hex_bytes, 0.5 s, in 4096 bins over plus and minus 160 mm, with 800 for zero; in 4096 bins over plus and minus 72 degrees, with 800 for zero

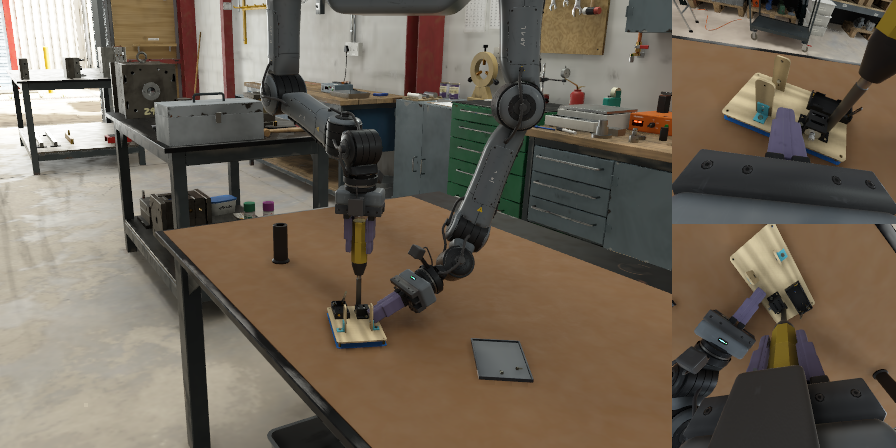R 52 428 1247, 0 100 1, -97 0 24, 32. L 85 562 1200, -84 41 -36, -39 0 92, 0. Base. Camera 594, 0 29 96, 100 -1 0

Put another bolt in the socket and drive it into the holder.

800800800800800800FFF800800800800800800FFF800800800
